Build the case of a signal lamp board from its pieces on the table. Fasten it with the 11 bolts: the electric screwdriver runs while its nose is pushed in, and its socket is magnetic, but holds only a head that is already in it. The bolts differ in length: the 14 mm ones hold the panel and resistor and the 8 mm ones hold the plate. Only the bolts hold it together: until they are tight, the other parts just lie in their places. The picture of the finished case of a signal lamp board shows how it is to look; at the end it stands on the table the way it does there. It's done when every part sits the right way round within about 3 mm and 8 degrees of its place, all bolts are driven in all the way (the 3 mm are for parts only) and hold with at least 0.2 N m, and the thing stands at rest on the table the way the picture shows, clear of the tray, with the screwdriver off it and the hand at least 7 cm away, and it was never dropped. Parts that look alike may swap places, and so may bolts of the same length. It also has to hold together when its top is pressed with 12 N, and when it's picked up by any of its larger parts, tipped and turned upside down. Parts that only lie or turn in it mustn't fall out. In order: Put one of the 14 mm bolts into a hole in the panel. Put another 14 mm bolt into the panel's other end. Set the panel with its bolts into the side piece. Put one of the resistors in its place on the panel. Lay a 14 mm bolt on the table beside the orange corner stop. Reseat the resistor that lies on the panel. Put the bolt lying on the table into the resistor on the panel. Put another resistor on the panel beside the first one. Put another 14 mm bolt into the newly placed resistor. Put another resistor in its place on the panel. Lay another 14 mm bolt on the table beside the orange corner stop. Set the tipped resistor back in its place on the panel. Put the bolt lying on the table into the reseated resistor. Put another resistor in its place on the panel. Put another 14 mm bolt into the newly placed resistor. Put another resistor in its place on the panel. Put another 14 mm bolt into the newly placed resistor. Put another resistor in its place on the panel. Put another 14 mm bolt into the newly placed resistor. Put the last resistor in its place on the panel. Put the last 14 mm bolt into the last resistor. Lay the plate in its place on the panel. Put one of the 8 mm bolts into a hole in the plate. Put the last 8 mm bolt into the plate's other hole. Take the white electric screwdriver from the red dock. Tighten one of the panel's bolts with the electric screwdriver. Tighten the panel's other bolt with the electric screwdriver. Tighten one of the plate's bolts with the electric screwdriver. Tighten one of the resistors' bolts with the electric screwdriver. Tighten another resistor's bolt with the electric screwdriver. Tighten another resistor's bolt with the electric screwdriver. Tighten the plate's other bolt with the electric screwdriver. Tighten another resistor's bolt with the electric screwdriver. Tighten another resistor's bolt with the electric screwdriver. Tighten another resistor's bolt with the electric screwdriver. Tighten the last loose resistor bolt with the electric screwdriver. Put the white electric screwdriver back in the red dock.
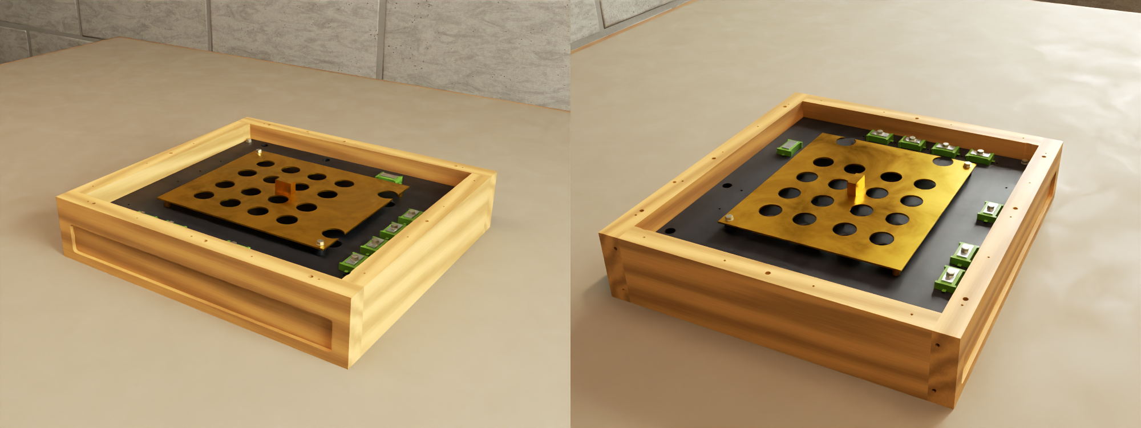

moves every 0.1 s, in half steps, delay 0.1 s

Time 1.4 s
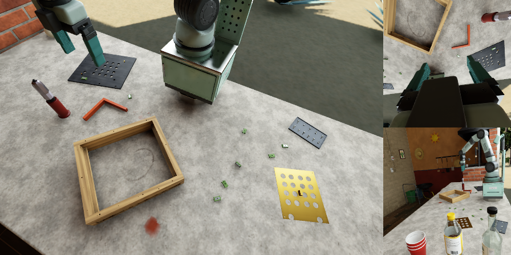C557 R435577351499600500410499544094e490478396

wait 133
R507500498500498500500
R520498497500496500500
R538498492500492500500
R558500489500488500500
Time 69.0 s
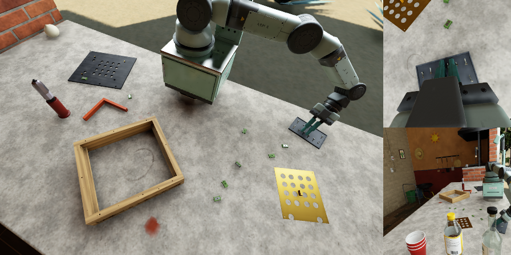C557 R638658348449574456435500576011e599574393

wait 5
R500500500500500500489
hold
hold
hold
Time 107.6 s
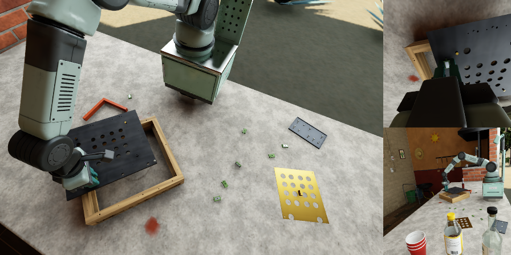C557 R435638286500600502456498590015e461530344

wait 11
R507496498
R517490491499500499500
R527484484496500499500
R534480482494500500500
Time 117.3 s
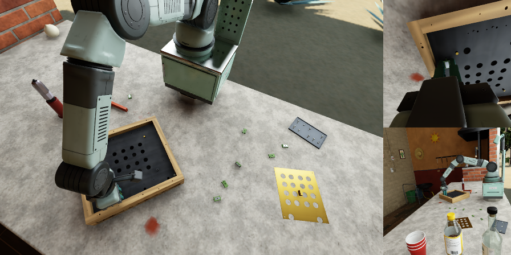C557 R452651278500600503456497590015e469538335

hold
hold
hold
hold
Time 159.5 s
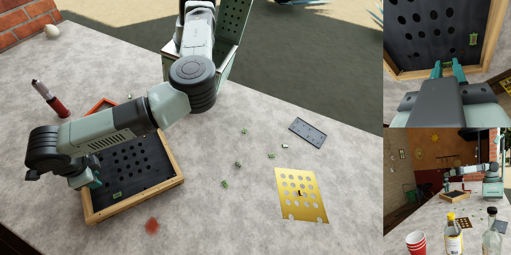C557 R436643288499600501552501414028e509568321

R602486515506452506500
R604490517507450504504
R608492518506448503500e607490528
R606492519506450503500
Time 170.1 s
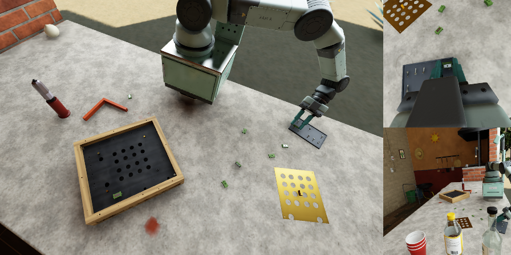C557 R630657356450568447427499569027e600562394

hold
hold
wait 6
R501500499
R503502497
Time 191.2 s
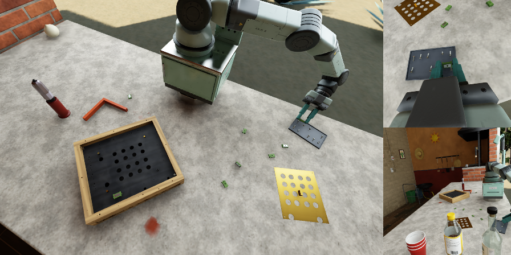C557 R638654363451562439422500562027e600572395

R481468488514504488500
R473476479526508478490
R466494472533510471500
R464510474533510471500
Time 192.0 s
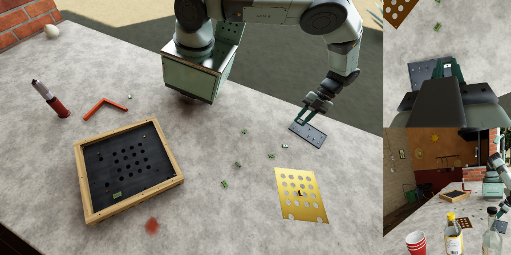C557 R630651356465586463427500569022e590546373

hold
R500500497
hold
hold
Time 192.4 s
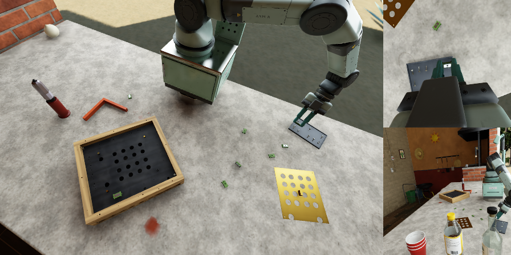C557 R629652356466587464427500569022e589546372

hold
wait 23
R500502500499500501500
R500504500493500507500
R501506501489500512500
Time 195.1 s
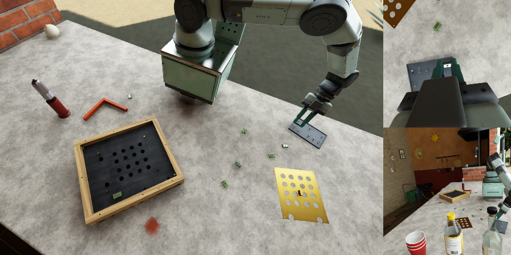C557 R629652356465586463427500569022e590546372

R501506501486500512500
R500506500486500512500
R501506501487500513500e515536522
R501506501486500514500
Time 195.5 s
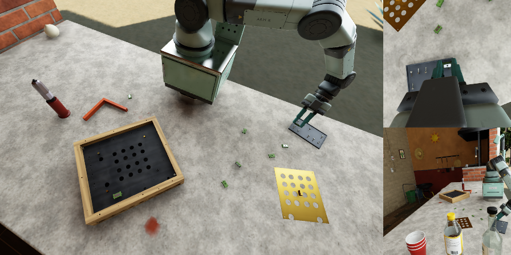C557 R630654356457579455427500569022e594552378

R501506501485500513500
R501506501486500512500
R501506499486500512500
R500506500489500512500
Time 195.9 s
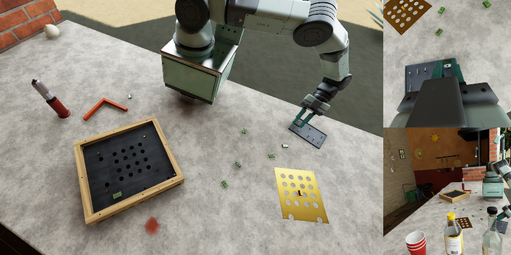C557 R630655356450569448428500569022e597561383

R500506500492500509500
R501504501494500506500
R501504501496500504500
R500504500
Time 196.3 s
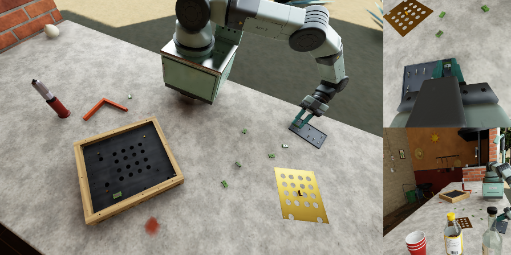C557 R630656356446563444428500569022e598567388

R500506500
R501504499
R500504500
R500504500
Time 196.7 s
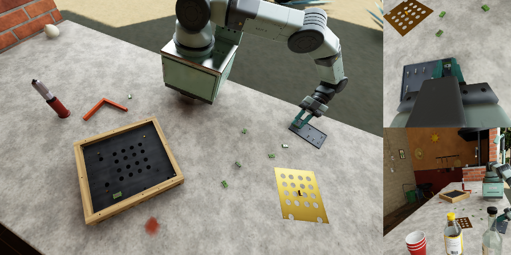C557 R630657356446562444428500569022e598569388

R500506500
R500500500
hold
hold
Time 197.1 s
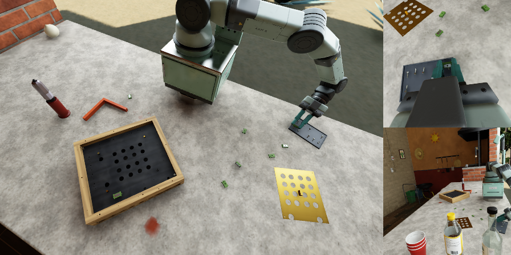C557 R630657356446562443428500569022e598570389

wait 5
R501500499
hold
R501502499
R500504500
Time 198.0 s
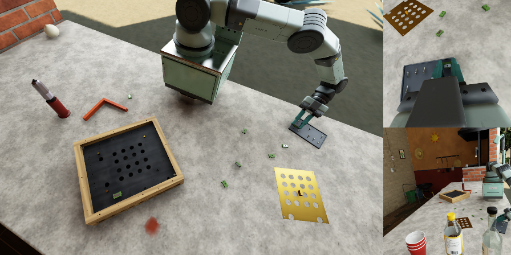C557 R630657356446562444428500569022e598570388

R500504500
R500506500
R500500500
hold
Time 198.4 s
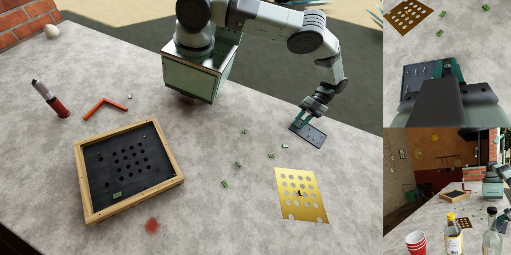C557 R630657356445562444428499569022e598571389

hold
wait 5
R501500499
hold
R501502499
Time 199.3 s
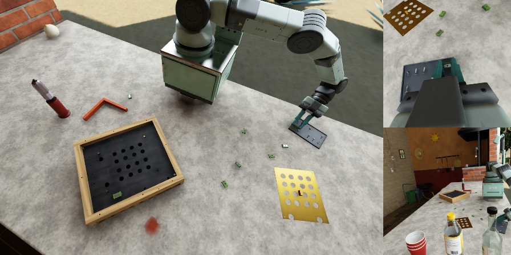C557 R630657356445562444428499569022e598570389

R501504499
hold
R500500500
hold
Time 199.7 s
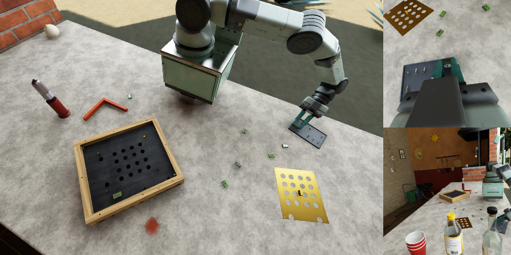C557 R631657356445562444428499569022e598571389

hold
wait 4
R501500499
R503500497
R503502497
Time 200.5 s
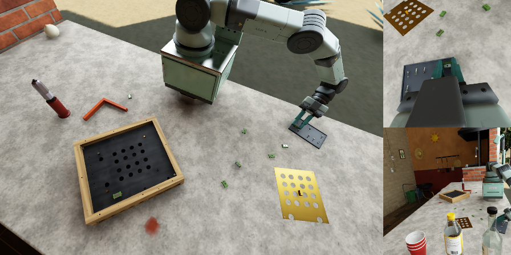C557 R631657356445562444428499569022e598570389

hold
R500500500
hold
hold
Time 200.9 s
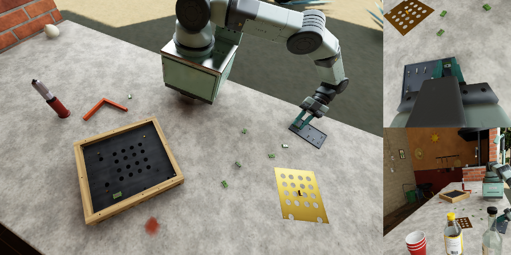C557 R631657355445562444428499569022e598571389

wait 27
R500500497
hold
R501492499
R500480500
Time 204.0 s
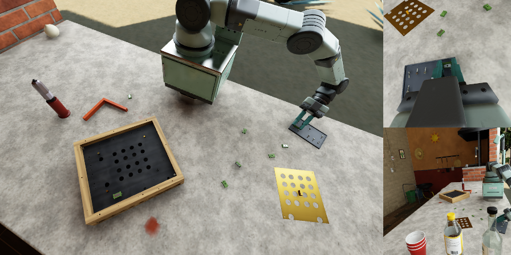C557 R631657355446562444428500569022e598571389

R501472501501500499500
R503468506504500496500
R510478515517496486500
R522492529532490473500
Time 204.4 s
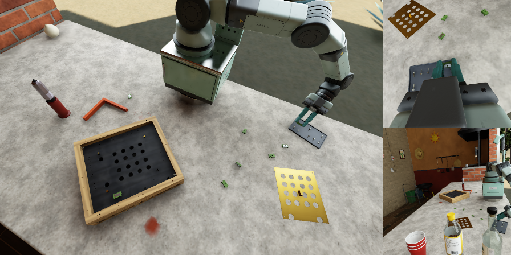C557 R632651356448565445427500569022e598564388

R525502535535490470500
R520506531528492474500
R512508520518494484500
R507504510511496491500
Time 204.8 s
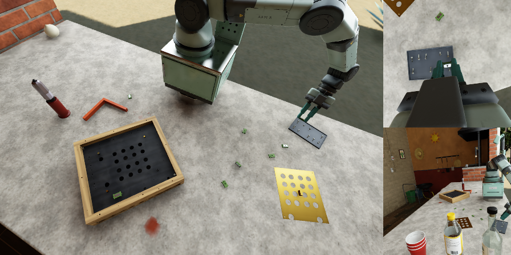C557 R636652363466585459423500563022e594550381

R503502503
hold
hold
hold
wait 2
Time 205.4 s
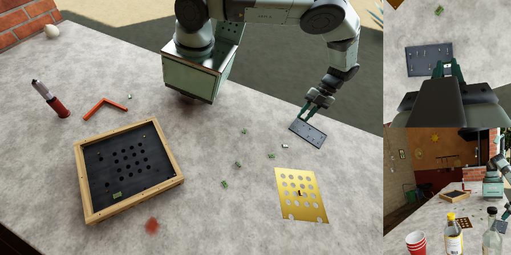C557 R637652363469587461422500562022e593548379

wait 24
R500500500499500501500
R500504500493500504500
R500506500487500510500
R503506500486500512500
R501506501486500512500
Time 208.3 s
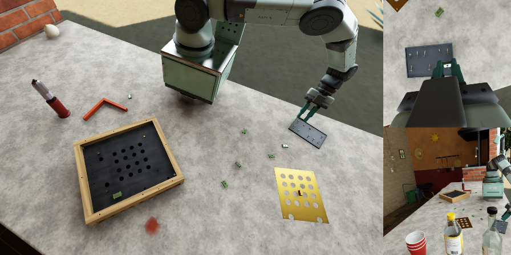C557 R637653363465583457422500562022e595551382

R500506500485500510500
R500506500483500512500
R501506501485500513500
R501506501486500512500
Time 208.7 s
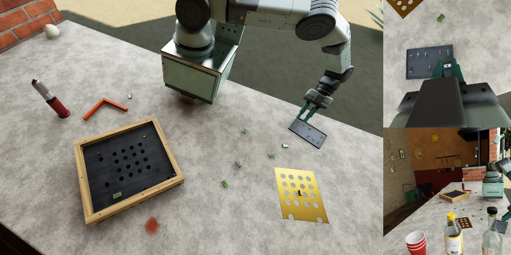C557 R637654363458575448422500563022e598559388

R501506499486500512500
R501506501487500510500
R500506500490500507500
R500504500494500503500
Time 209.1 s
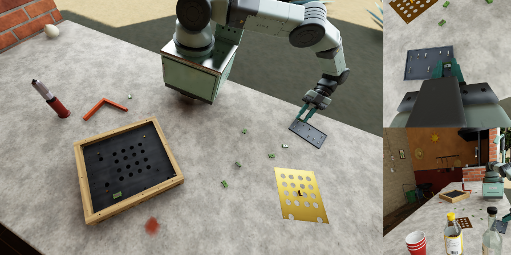C557 R637655364452565441422500563022e600569395

R501504501496500501500e499516496
R500504500
R499506499499500501500
R501504499
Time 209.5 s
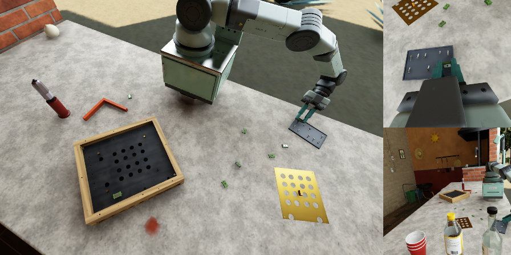C557 R637656364451562439422500563022e600572395

R500504500
R500504500
R500506500
R500500500
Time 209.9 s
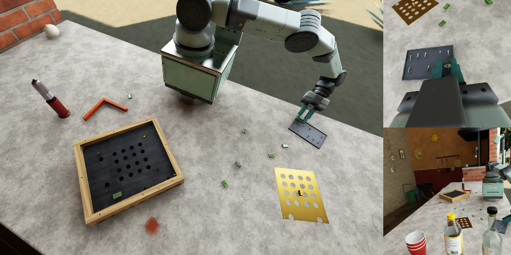C557 R637657363451562439422500563022e600574395

hold
hold
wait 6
R501500499
R501502499
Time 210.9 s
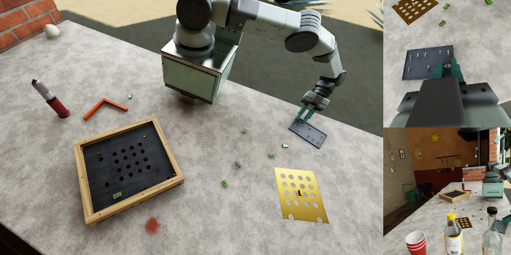C557 R637657363451562439422500563022e600573395

R501504499
R500504500
R500500500
hold
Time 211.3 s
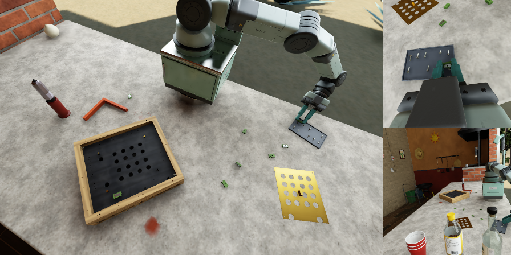C557 R638657363450562439422500563022e600574396

hold
hold
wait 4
R501500499
R503500497
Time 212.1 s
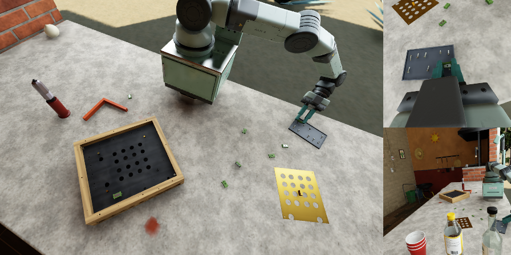C557 R638657363451562439422500563022e600574396

hold
R501502499
R500504500
R500500500
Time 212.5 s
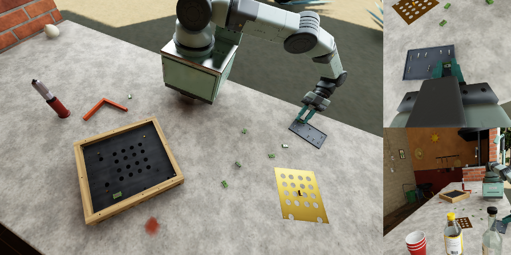C557 R638657363450562439422500563022e600575396

hold
hold
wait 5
R501500499
R504500499
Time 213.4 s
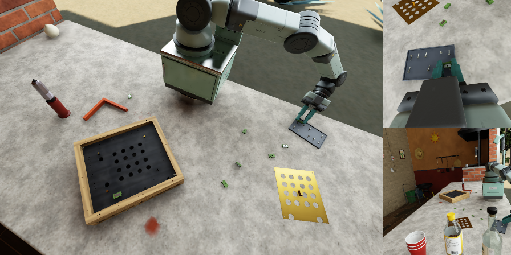C557 R638657363451562439422500563022e600574396

R504502499
hold
R500500500
hold
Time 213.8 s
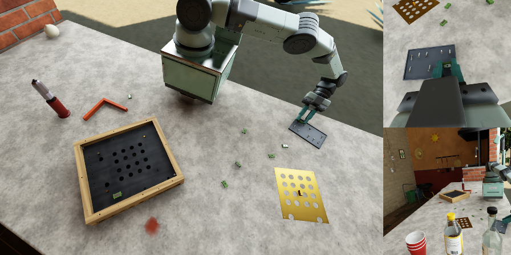C557 R638657363450562439422500563022e600576396

hold
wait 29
R500490500
R500478500
R499470499503500497500
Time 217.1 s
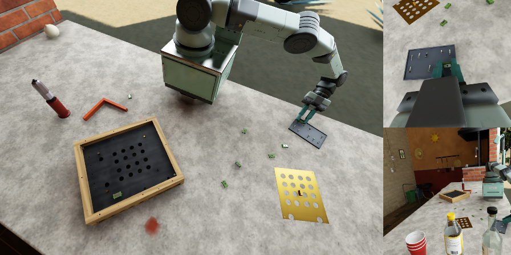C557 R638656363451562439422500563022e600574396

R497470500507500496500
R497482500521500484500
R494496500536500471500
R493502502536500471500
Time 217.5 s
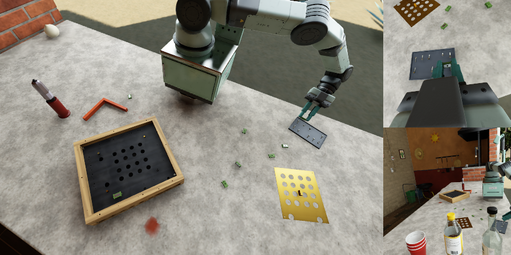C557 R638651363455569443422500562022e599562391

R496506504528500480500
R497506503518502487500
R499502501510502493500
R500500500
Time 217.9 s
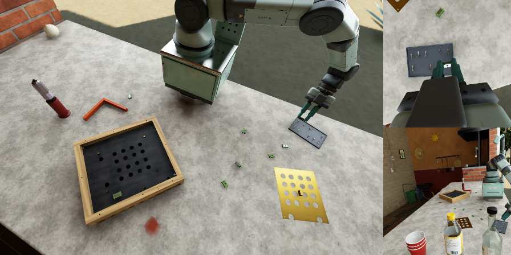C557 R637652363468586460422500563022e594549379

hold
hold
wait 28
R500504500496500504500
R500506500489500509500
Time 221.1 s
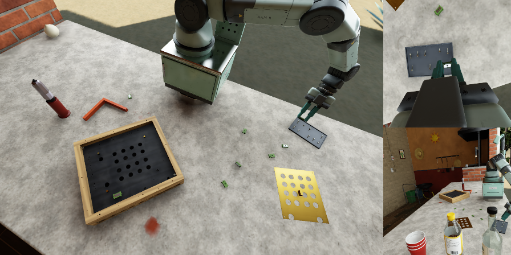C557 R637652363469587461422500563022e593549378

R500506500486500512500
R500506500486500512500
R501506501485498510500
R500508500483498512500
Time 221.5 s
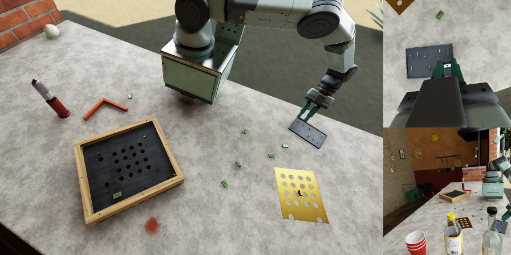C557 R637653363462580454422500563022e596555383

R501508499485500513500
R501506499486500512500
R501506501487500510500
R501506501487500510500
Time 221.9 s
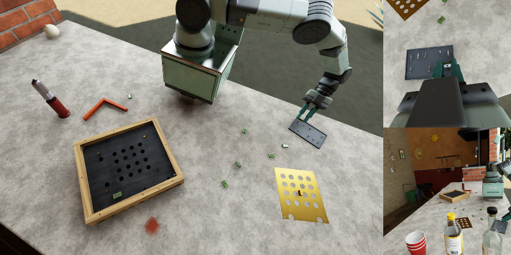C557 R637655363456571445422500563022e599563390

R500504500489500509500
R500504500492500506500
R500506500
R500506500497500503500
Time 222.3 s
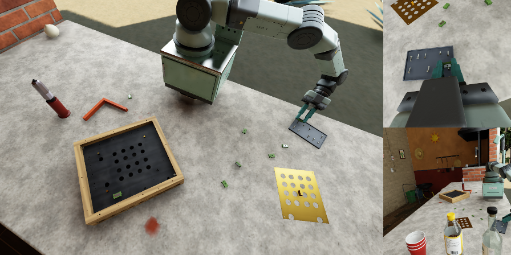C557 R637656363451563440422500563022e600571395

hold
R501504501
R501504501
R499506501
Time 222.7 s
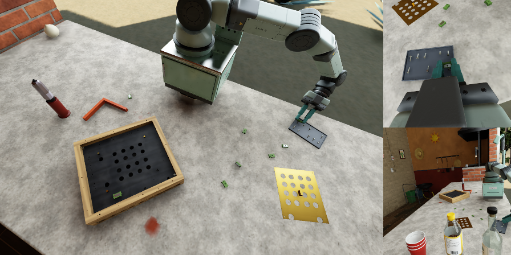C557 R637657363450562439422500563022e600573396

R500506500e497506492
R500500500e500498500
hold
hold
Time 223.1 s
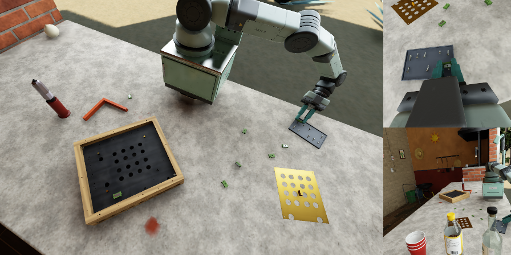C557 R637657364450562439422500563022e600574396

hold
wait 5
R501500499
R503502497
R501504499
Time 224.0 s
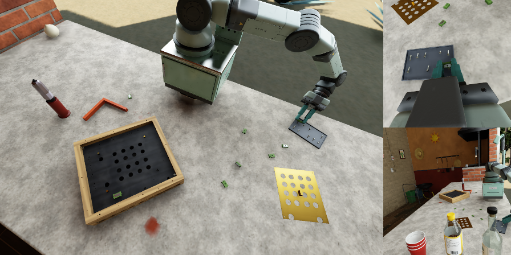C557 R638657363450562439422500563022e600573396

R500504500
R499506501
R500500500
hold
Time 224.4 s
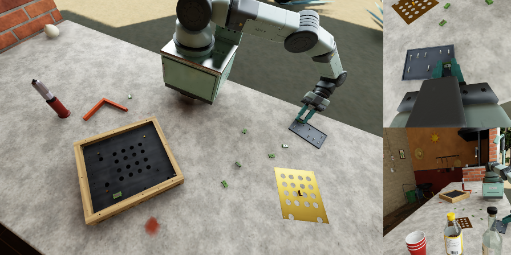C557 R638657363450562439422500563022e600574397

hold
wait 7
R501502499
hold
R500500500
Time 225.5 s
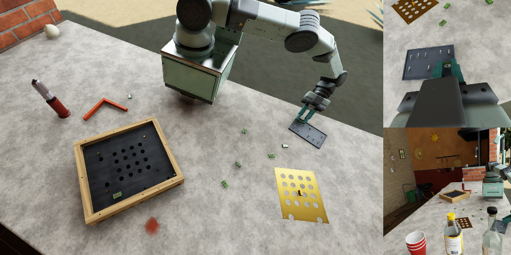C557 R638657363450562439422499563022e600574397

hold
hold
R501500499
hold
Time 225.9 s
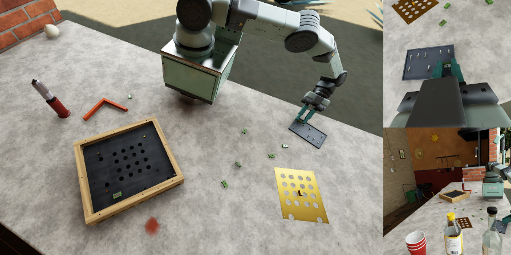C557 R638657363450562439422500563022e600574397

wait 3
R501500499
R503500497
R501502499
hold
